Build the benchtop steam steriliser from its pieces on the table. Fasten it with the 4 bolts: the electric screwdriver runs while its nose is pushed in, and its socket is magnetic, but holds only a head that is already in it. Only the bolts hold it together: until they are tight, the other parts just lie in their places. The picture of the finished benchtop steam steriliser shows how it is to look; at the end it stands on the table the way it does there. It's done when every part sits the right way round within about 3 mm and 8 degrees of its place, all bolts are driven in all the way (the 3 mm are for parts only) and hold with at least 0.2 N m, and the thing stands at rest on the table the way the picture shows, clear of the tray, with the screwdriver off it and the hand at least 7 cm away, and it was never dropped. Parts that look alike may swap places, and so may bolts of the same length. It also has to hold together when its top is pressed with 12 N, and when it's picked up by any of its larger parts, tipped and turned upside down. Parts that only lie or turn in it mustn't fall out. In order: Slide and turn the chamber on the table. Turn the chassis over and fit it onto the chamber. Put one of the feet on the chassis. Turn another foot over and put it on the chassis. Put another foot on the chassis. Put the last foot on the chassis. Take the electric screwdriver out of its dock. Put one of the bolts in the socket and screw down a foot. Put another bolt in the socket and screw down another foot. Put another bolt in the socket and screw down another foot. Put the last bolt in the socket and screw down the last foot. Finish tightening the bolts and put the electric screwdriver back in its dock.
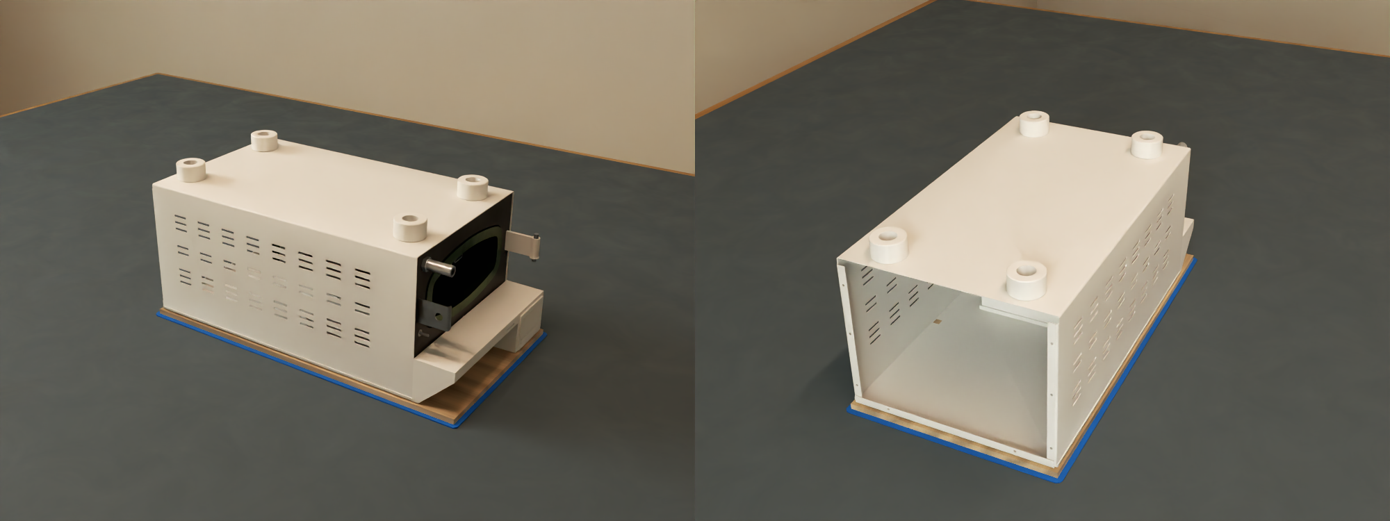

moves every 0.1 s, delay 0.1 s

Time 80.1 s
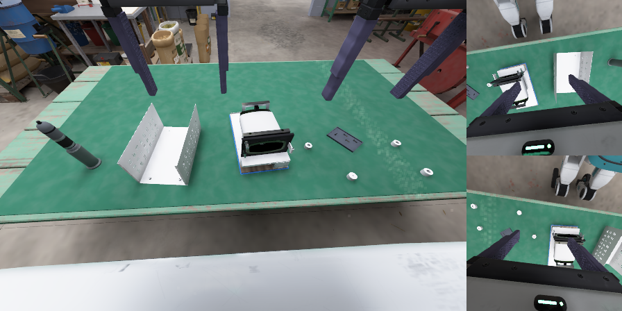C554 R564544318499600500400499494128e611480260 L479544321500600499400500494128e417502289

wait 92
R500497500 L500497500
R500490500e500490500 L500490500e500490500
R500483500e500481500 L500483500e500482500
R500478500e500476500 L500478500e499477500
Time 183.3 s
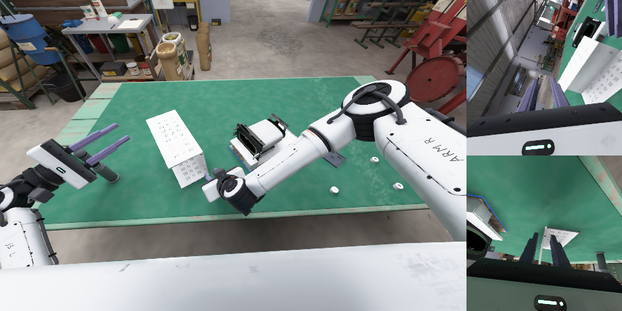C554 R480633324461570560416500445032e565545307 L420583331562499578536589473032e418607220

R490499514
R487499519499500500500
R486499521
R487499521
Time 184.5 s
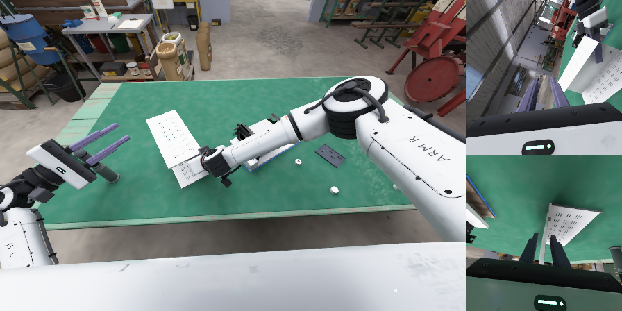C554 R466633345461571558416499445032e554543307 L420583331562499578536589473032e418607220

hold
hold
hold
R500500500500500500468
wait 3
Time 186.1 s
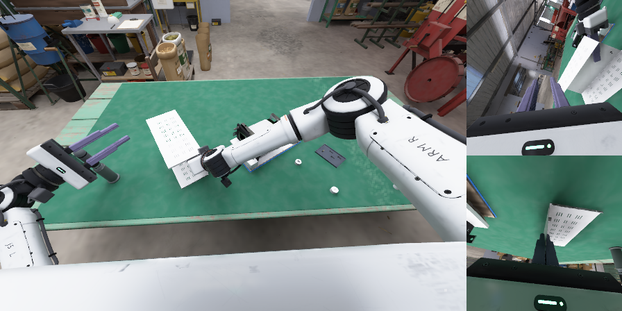C554 R466633345461571559416500445000e554543307 L420583331562499578536589473032e418607220

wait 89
R500495500 L500494500
R500487500 L500484500
R500478501499500501500 L499478500
R502472501499501503500 L499478500
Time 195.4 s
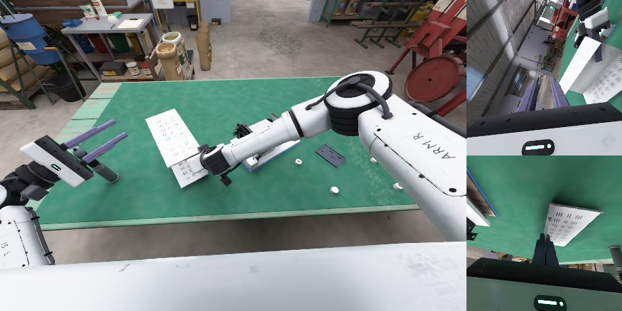C554 R467629345462572557416499445000e555539307 L420577331562499578536589472032e416606221

R507468500497503506500 L500484500
R513463500494506510500e529479501
R515458499493508513500 L500498499e500501502
R515455499492508514500e538480497
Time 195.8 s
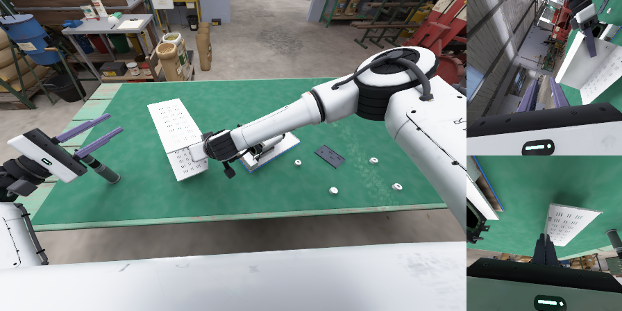C554 R471614345458573554413485453000e566531308 L420574331563499578536589473032e415606221

R516456497491507514500 Le498506502
R517452500492508515500 L500499500500500500500
R518456498491508514500e538483488
R517452500492508514500
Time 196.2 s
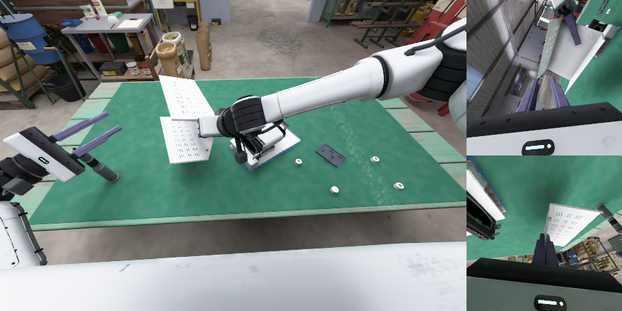C554 R479594344450572548414461468000e583519304 L420572331563499578536589472032e414605222

R516455499491508514500
R515458499491508514500
R515462499491509514500e528491485
R515465499491509513500
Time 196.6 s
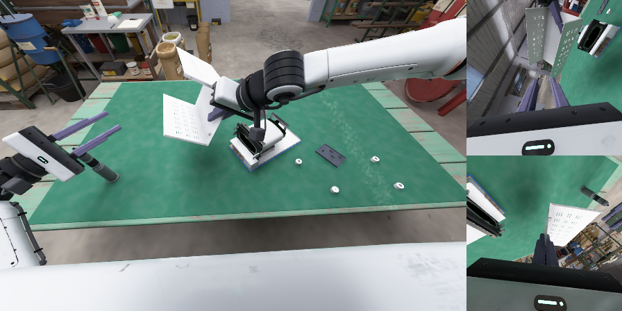C554 R486576343442569544420441487000e597514297 L420572331563499578536589472032e414605222

R516469499491508512500
R516472500491508512500
R517475500490508513500
R518480499490508512500
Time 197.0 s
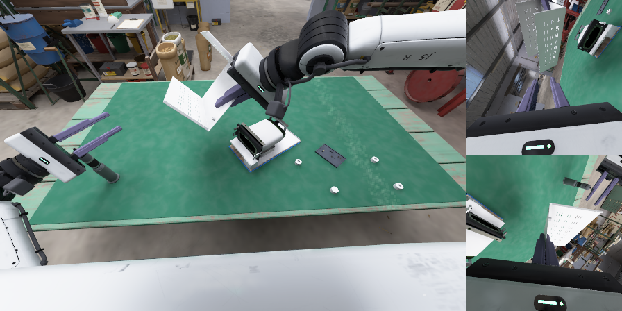C554 R494565342436565539431428508000e607513291 L420573331563499578536589472032e414605222

R518484499490509511500
R517487499489509511500
R517489498489508511500
R518490499489508510500
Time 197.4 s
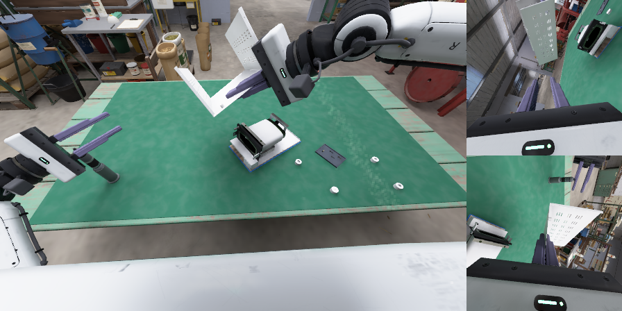C554 R501559341431562536446422531000e616517285 L420573331563499578536589472032e414605222

R517490499489508510500
R517492499489508510500
R517492499489508510500
R517491499489508510500
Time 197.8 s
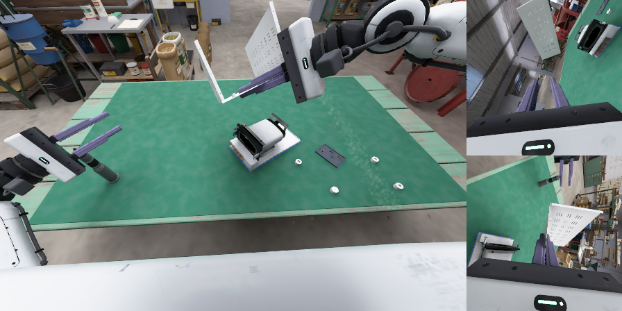C554 R509556341426559532462424553000e622520279 L420573331563499578536589472032e414605222

R516491499489508510500
R516491499489508510500
R517491499489508510500
R517491499489508510500
